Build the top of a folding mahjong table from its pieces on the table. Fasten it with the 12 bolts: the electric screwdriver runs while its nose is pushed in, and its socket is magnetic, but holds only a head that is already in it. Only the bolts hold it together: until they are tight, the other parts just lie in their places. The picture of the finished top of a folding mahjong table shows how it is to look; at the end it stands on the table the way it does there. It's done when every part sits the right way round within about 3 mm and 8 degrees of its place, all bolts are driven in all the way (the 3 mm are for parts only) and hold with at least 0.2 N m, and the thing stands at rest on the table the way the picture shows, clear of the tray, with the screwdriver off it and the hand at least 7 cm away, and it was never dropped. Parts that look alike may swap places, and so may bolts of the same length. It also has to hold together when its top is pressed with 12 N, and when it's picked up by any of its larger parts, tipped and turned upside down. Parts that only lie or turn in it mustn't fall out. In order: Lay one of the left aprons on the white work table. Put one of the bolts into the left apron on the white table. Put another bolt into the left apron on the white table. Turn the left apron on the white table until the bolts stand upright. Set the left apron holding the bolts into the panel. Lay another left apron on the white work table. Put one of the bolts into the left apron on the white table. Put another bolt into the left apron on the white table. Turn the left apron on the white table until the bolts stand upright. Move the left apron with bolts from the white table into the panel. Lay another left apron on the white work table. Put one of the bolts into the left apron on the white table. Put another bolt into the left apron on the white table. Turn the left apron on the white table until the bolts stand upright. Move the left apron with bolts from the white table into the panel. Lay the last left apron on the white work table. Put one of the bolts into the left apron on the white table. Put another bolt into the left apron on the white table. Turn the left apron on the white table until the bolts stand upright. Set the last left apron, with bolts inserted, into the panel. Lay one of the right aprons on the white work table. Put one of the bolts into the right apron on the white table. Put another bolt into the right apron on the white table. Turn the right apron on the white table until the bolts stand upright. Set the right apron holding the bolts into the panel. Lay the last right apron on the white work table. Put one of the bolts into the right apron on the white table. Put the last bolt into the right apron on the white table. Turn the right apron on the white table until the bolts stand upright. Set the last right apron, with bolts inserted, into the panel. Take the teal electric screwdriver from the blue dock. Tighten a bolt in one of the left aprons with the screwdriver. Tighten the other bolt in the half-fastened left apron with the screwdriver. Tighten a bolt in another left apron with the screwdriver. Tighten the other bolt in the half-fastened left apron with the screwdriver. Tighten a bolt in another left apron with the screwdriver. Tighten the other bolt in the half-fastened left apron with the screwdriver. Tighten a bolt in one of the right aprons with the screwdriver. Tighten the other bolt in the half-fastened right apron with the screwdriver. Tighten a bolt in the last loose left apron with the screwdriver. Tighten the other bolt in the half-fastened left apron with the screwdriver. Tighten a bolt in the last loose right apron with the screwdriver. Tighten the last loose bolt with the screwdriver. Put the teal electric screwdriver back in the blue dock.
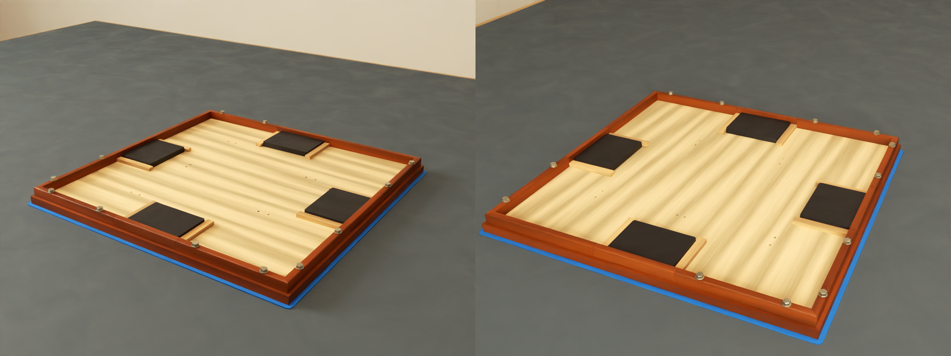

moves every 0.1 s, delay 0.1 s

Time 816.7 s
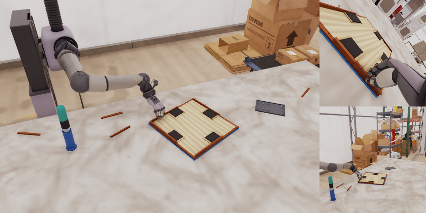C537 R501717521501600502570501429000t512533605i520546605m505545605r492536548e418655503

Rm500497499
hold
hold
hold
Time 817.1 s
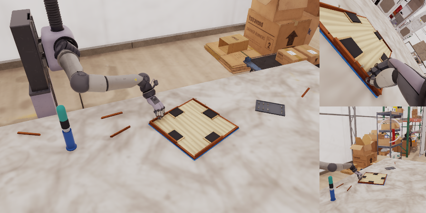C537 R501717521501600502570501429000t512533605i520546605m505545605r492536548e418655503

hold
hold
hold
hold
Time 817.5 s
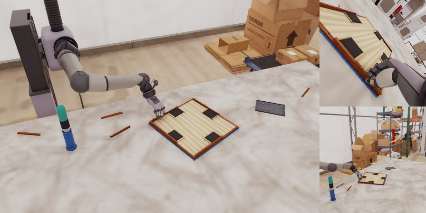C537 R501717521501600502570501429000t512533605i520546605m505545605r492536548e418655503

hold
hold
hold
hold
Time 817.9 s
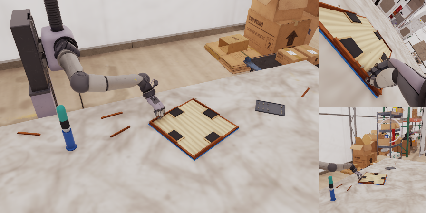C537 R501717521501600502570501429000t512533605i520546605m505545605r492536548e418655503

hold
hold
hold
hold
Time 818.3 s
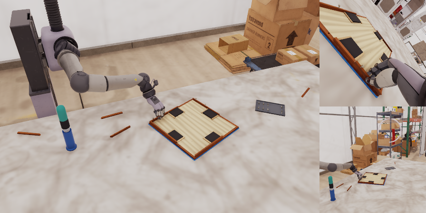C537 R501717521501600502570501429000t512533605i520546605m505545605r492536548e418655503

hold
R500499501500499500500
R500499502500498500500
Rt500503499i500498499m500499499
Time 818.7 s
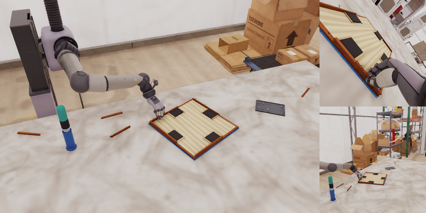C537 R501717522500600502571501429000t512533605i520546605m505545605r492536548e418655503

Rt500499500i500501500m500501500
Rt500498500i500502500m500502500
Rt500497500i500503500m500503500
Ri500503500m500503500
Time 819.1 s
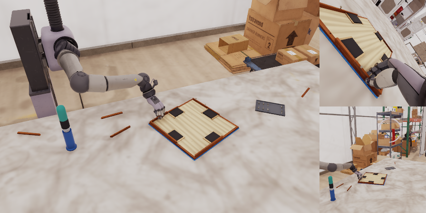C537 R501717522500600502571501430004t512531605i520548605m505547605r492536548e418655503

Rt500498500i500502500
Rr500499504
Rr500498505
Rt501500500r500498505
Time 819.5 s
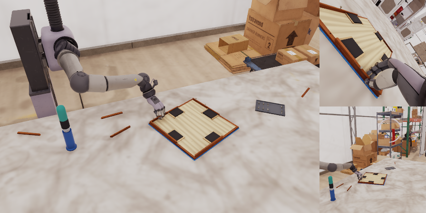C537 R501717522500600502571501430008t512529605i520550605m505549605r492534551e418655503

Rr500499504
Rr500500503
hold
hold
hold
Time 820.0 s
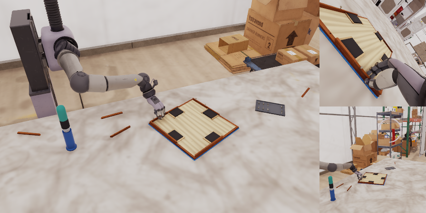C537 R501717522500600502571501430009t513529605i520550605m505550605r492534555e418655503

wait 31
Rt500498500i500501500m500502500
hold
Ri500501500
hold
Rt500496500i500504500m500504500
hold
hold
Rm500501500
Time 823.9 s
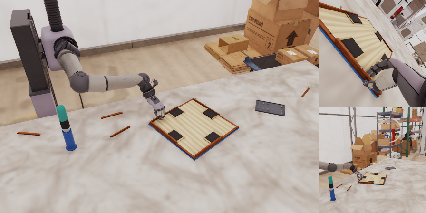C537 R501717522500600502571501430018t512524605i520554605m505555605r492534555e418655503

R499498501
R499495501
R499489501
R500483501
R500479501
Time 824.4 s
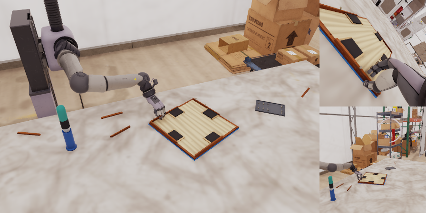C537 R501715522500600502571501430018t512524605i520554605m505555605r492534555e417656502

R500479501
R500482501
R500487501
R499492500
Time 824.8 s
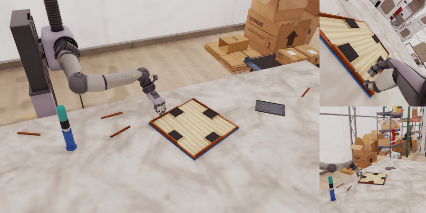C537 R501708522501600502572501430018t512524605i520554605m505555605r492534555e417656502

hold
hold
R500499501
R500499501
hold
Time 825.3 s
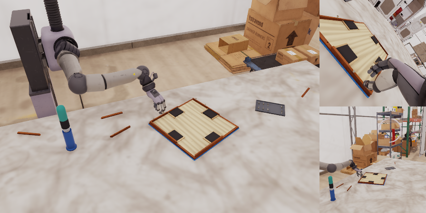C537 R501707522500600502571501430018t512524605i520555605m505555605r492534555e416656502

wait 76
Ri500501501
Rt500494501i499508502m499494496
Rt500482502i498520502m499485483
Rt500472500i495528499m499484470
Rt501472497i496525496m500491467
Ri497515496m500496478
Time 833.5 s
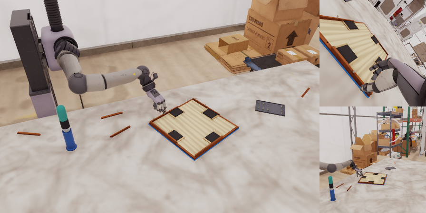C537 R501707522500600502571501430043t512503606i517579607m504538581r492534555e417656502

Rt500491498i497507498m501500489
Rm501499494
hold
hold
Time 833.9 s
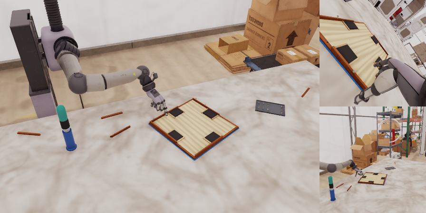C537 R501707522500600502571501430061t513490603i514590604m505537564r492534555e417656502

R500497501
R499491500
R497484497t500508501i499494502
R489480490500501500500t500512497i499489497
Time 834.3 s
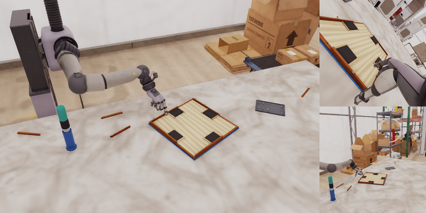C537 R501705522500600502572501430061t513490603i513589604m505537563r492534555e416656502

R479480481500502500500t500515491i500488495
R469487470499503501500t500512487i500488487
R464494464499504501500t500510490i500490489
R465498465499504501500t501511494i501490493
